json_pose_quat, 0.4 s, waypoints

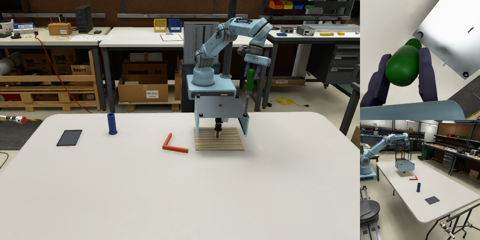R 744 102 399, 28 -25 -93, -65 -76 0, 34. Base. Camera 1881 -244 811, -87 4 -49, 4 100 1
{"arm": {"position": [0.744, 0.102, 0.399], "rotation": [0.068, 0.921, -0.341, 0.178], "gripper": 0.034}, "base": [0.000, 0.000, 0.000]}

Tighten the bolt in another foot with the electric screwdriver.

{"arm": {"position": [0.743, 0.102, 0.396], "rotation": [0.066, 0.921, -0.340, 0.179], "gripper": 0.000}}
